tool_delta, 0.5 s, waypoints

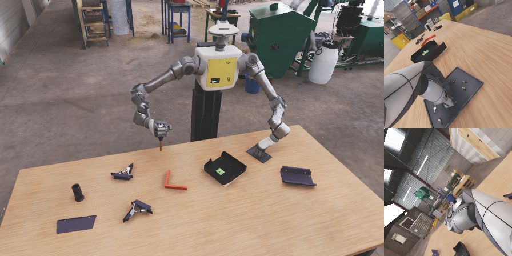R -75 813 1118, 100 -1 -5, -5 0 -100, 0, tips 22 61 117, 21 38 77, 6 37 77, -10 33 71. L 495 1126 1283, -4 100 8, 93 1 37, 0, tips 19 -44 123, 19 -58 124, 7 -46 80, -11 -43 71. Base. Camera 1892, 2 58 81, 100 -4 0

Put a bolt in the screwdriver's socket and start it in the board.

R500500500500499499500t502510495i500511483m500511483r500512485 L500500501500500501500t501491496i502508496m500500496r500500496 B500499500
